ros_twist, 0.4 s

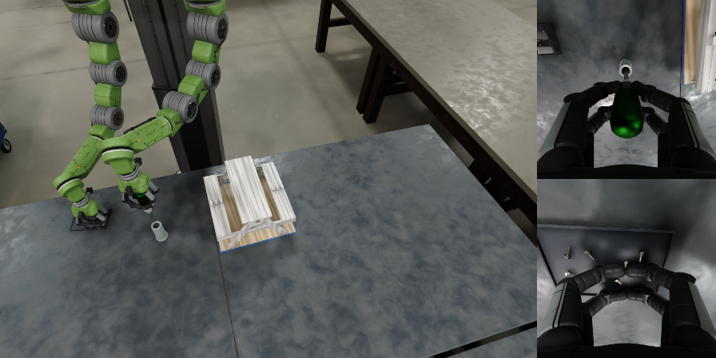R 531 -299 758, 6 1 -100, -13 99 0, 0, tips 19 -8 128, 18 7 128, -18 6 129, -18 -6 129. L 589 -16 1003, 0 0 -100, 0 100 0, 10, tips 19 13 143, 18 -13 143, -18 -13 143, -18 13 143. Base. Camera 1208 404 1909, -62 1 -78, 0 100 0

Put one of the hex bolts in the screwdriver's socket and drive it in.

right_twist: {linear: {x: -0.001, y: -0.001, z: 0.011}, angular: {x: 0.00, y: 0.00, z: 0.00}}
right_gripper: {position: 0.000}
right_thumb: {thumb_x: 0.000, thumb_y: 0.000, thumb_z: 0.000}
right_index: {index_x: 0.000, index_y: 0.000, index_z: 0.000}
right_middle: {middle_x: 0.000, middle_y: 0.000, middle_z: 0.000}
right_ring: {ring_x: 0.000, ring_y: 0.000, ring_z: 0.000}
left_twist: {linear: {x: 0.000, y: 0.000, z: 0.000}, angular: {x: 0.00, y: 0.00, z: 0.00}}
left_gripper: {position: 0.000}
left_thumb: {thumb_x: 0.000, thumb_y: 0.000, thumb_z: 0.000}
left_index: {index_x: 0.000, index_y: 0.000, index_z: 0.000}
left_middle: {middle_x: 0.000, middle_y: 0.000, middle_z: 0.000}
left_ring: {ring_x: 0.000, ring_y: 0.000, ring_z: 0.000}
cmd_vel: {linear: {x: 0.000, y: 0.000}, angular: {z: 0.000}}
